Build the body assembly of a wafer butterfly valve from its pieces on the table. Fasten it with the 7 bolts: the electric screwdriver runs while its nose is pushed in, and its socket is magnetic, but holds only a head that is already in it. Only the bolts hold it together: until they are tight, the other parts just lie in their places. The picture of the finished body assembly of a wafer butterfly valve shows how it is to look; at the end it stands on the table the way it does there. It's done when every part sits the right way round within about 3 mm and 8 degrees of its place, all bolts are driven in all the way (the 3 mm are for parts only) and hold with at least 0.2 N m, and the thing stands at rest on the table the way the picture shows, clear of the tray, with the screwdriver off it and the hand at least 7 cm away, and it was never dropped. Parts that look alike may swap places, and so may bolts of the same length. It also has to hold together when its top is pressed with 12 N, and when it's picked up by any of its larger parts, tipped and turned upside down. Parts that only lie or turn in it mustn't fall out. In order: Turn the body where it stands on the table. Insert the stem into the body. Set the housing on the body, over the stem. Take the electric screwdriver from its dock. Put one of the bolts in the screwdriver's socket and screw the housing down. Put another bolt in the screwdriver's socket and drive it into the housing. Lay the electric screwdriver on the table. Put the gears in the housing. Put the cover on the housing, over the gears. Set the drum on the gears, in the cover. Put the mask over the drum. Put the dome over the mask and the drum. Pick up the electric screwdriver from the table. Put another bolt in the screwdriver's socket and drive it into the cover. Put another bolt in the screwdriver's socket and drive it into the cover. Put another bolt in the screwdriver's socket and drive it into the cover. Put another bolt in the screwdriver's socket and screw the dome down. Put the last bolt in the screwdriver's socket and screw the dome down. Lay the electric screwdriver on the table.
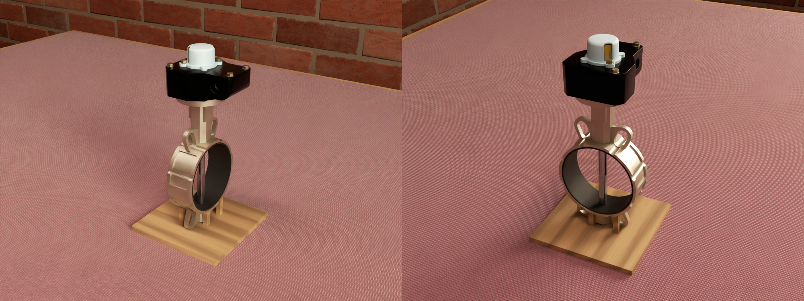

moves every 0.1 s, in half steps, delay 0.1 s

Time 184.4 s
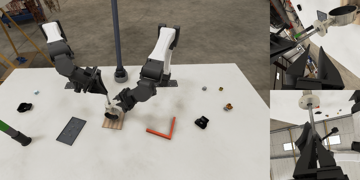C549 R469612351588546487509513599005 L473626346411546495540570441026

R505510504496514500500
R501514502496522498500
R498512501497524495500
R496506500499522494500
R493508497501508497500
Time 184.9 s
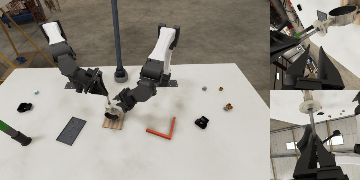C549 R469615352587546481514514598005 L473626346411546495540570441026

R497510495502496499500
R497510495503492501500
hold
R499508498503492501500
hold
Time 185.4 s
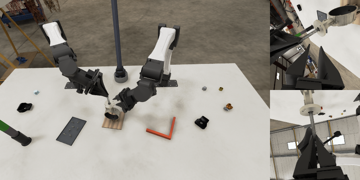C549 R469616351587545480515513598005 L473626346411546495540570441026

hold
hold
R499500498502492499500
R497504499502488499500
R499512498503486501500
R501516497502488503500
